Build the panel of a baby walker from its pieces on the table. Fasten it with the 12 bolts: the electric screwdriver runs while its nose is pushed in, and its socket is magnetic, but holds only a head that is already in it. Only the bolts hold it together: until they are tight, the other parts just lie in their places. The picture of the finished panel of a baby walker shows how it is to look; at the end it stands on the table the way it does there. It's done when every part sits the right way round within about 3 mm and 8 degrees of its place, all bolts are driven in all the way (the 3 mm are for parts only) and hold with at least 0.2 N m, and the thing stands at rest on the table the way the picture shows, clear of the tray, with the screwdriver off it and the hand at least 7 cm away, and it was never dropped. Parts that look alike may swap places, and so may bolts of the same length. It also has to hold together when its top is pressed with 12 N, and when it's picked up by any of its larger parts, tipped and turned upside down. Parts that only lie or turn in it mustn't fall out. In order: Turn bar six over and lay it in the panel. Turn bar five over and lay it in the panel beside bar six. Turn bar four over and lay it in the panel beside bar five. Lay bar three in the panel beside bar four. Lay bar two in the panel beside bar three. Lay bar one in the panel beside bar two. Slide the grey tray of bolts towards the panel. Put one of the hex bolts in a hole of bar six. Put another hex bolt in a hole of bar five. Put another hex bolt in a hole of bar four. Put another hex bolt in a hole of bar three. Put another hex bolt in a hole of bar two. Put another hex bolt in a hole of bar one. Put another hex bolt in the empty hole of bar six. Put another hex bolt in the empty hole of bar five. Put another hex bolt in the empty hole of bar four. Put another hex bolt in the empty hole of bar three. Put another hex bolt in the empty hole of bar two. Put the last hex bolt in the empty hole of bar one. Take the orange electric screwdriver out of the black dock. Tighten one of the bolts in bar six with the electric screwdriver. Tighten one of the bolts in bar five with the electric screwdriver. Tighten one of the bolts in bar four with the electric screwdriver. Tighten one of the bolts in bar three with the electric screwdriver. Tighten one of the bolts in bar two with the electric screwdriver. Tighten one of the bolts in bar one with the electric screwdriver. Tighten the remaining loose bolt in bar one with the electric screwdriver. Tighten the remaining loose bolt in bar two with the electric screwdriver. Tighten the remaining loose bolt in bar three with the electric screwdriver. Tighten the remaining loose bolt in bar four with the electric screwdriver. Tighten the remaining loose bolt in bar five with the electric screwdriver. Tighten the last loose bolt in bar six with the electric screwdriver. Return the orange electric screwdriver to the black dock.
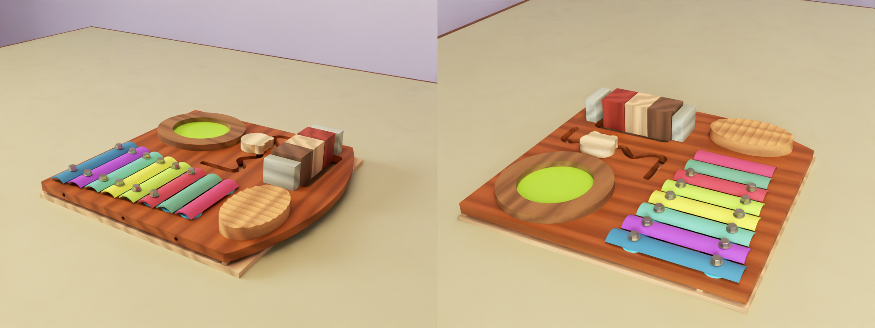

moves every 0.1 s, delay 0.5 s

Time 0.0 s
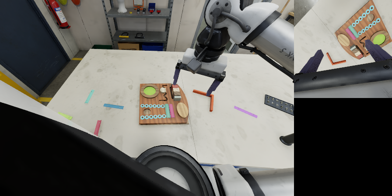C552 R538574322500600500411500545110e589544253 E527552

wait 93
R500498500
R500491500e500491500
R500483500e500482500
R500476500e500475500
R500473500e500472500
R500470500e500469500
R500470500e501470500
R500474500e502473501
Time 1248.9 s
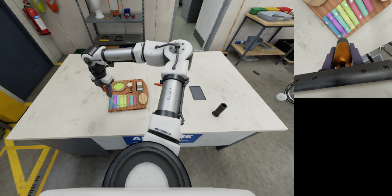C552 R438625363501600502594500466034e523551335 E500552

hold
R500502501
hold
R500503500
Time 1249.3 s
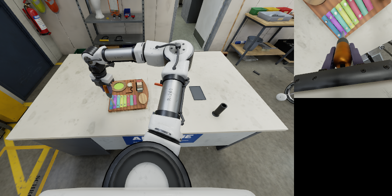C552 R438624363501600500594499466034e523552335 E500552

R500504500
R500504499
R500505500
R500505500
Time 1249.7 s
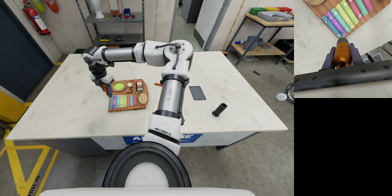C552 R438624363501600500594499466034e523552335 E500552

R500505501
R500505500
R499505499
R499505500
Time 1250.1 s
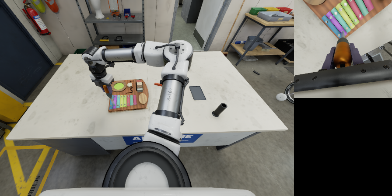C552 R438625363501600501594500466034e522552335 E500552

R501505501
hold
R500499499499500500500
hold
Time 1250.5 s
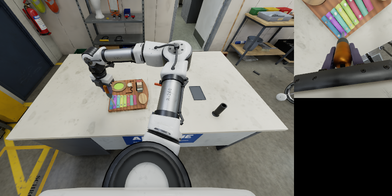C552 R437625363501600500594499466034e522553335 E500552

hold
hold
hold
hold
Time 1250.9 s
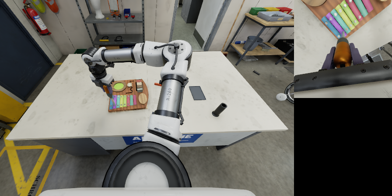C552 R438625363502600500594498466034e522552335 E500552

hold
hold
hold
hold
hold
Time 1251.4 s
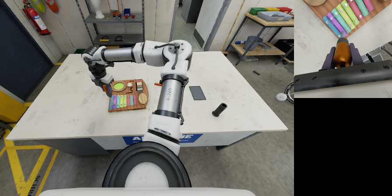C552 R437625363501600501594499466034e522552335 E500552

hold
hold
R500502499499500500500
R501500499
hold
R501500499
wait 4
R500500501
R500501501
R500501501
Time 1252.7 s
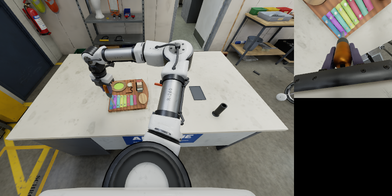C552 R438625363501600500594499466034e522552335 E500552

R500502501
R500503501
R500504501
R501505501
R501505501
R500505500
R500505500
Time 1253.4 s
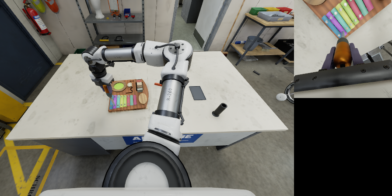C552 R438625363501600500594499466034e522552335 E500552

R500505501
hold
R501505501
hold
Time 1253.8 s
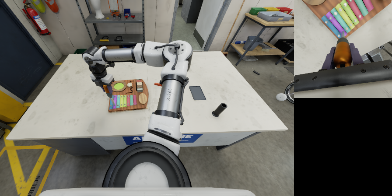C552 R438625363501600499594499466034e522553335 E500552

R501503500
hold
R500504500
hold
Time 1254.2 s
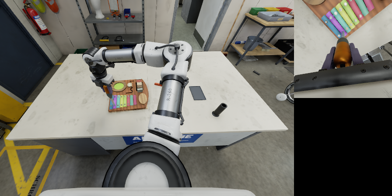C552 R438626363501600500594499466034e522553335 E500552

R500504501
hold
R501504501
hold
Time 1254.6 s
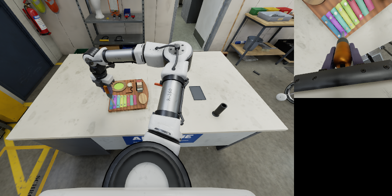C552 R438626363500600500594499466034e522553335 E500552

hold
R500504500
hold
hold
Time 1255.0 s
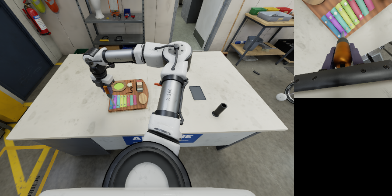C552 R438627363501600499594499466034e522553335 E500552

R500503501
hold
hold
R500503500
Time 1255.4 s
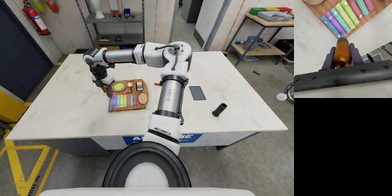C552 R438627363501600500594499466034e522553335 E500552

hold
hold
R500503501
R500504501
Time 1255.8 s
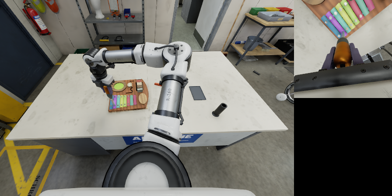C552 R438627363501600499594499466034e522553335 E500552

hold
R500504500
hold
hold
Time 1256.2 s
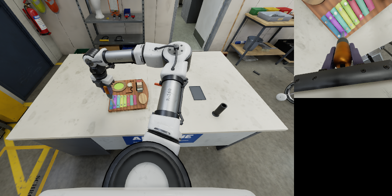C552 R438627363501600500594499467034e522553335 E500552

hold
hold
hold
hold
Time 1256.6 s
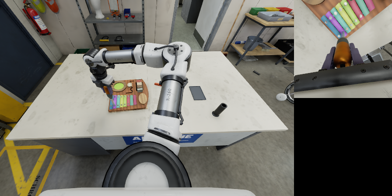C552 R438628363501600500594499466034e522553336 E500552

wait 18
R501501501
R501494501
R498489500
R491487500
R486489499
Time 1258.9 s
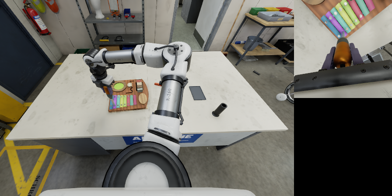C552 R438628363501600500594499466034e522553336 E500552

R485496499
R489501499
hold
hold
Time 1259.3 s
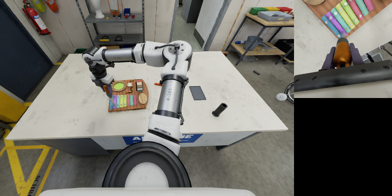C552 R436624363501600500594499466034e521552335 E500552

R500499500
hold
hold
hold
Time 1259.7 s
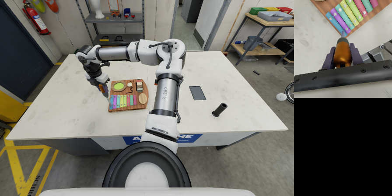C552 R432624363501600500594499466034e517552336 E500552

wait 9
R500499499
R500499498
hold
R500500500
R500501500
R500502500
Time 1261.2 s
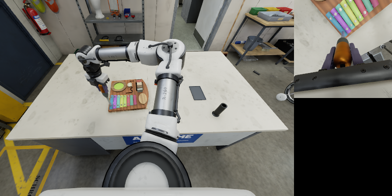C552 R432624363501600500594499466034e517552336 E500552

R500501499
hold
R499501499
R499501499
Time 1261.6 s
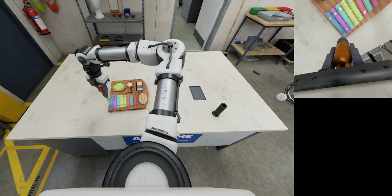C552 R432624362501600500594499466034e517552336 E500552

R500502499
R500503499
R500504499
hold
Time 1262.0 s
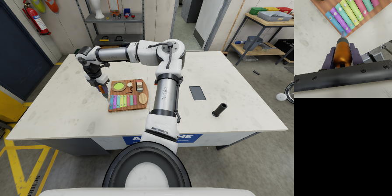C552 R432625362501600500594499466034e517552336 E500552

R499504499
R499505499
hold
R500505499
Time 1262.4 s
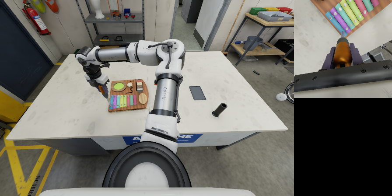C552 R432625362501600501594499466034e517552336 E500552

R500505499
R499506499
hold
R500500500500500500500
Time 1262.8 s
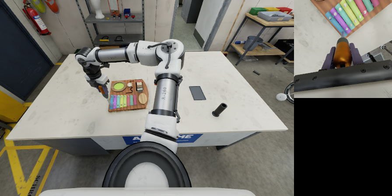C552 R431625362502600501594499466034e517552337 E500552

R500500500499500501500
R500501500
hold
hold
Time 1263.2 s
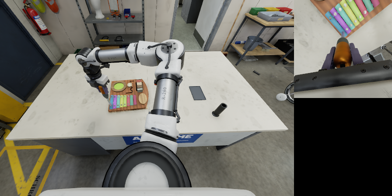C552 R431626362502600501594499466034e516552337 E500552

hold
hold
hold
hold
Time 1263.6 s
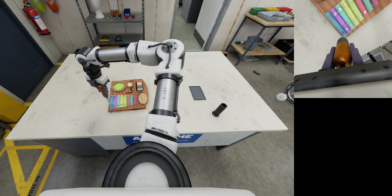C552 R432625362501600501594499465034e517552336 E500552

hold
hold
hold
hold
R499502499
R499501498
R498500498
R499500498
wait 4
R499501500
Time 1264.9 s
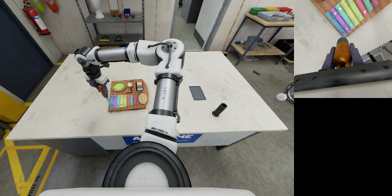C552 R431625362502600501594499465034e517552336 E500552

hold
R500502500
R500502499
R500503499
R499504499
hold
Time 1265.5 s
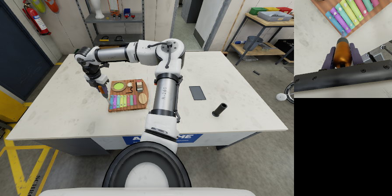C552 R431625362502600501594499466034e516552336 E500552

R499505499
R499505500
R499506500
hold
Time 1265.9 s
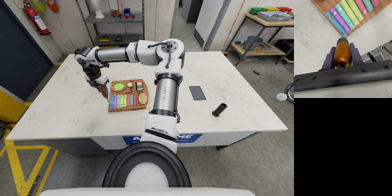C552 R431625362502600501594499466034e517552336 E500552

R499505499
R499500500
hold
hold
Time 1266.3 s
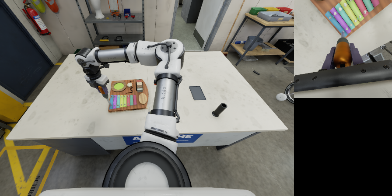C552 R431626362502600501594499466034e516552337 E500552

hold
hold
hold
hold
hold
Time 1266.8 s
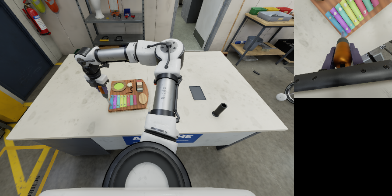C552 R431625362502600501594498466034e516552337 E500552

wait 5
R500504500
hold
R501504501
hold
R500503502
R500503502
R501504502
R501504502
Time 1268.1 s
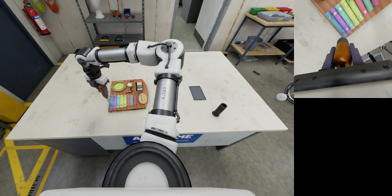C552 R431625362501600501594499466034e516552337 E500552

hold
hold
hold
hold
